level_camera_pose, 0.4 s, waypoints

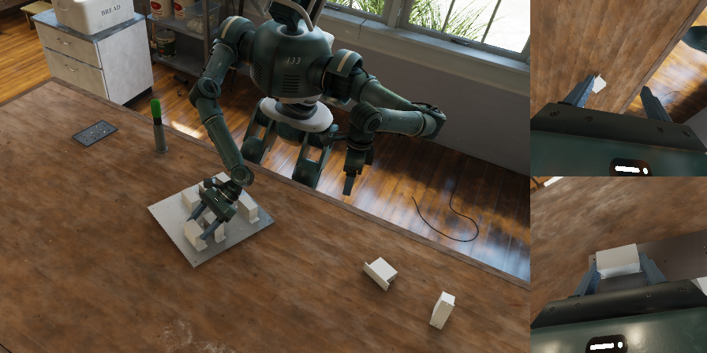R -148 1026 854, -62 62 -48, -61 0 79, 66. L 275 808 863, 0 100 0, 27 0 96, 82. Base. Camera 1091, 4 68 73, 100 -5 0
R463756464438562452439500579066 L569702466500600500527500596082 B500500500

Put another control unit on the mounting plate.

R463758464438562452438500579056
